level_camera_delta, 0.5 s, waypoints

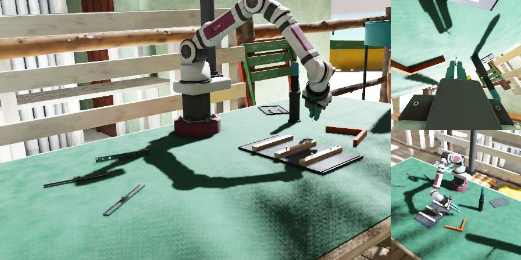R 376 327 1311, 16 69 71, -71 -42 56, 6. Camera 396, -1 26 96, 100 5 0

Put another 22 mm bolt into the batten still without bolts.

R404494426492516459494
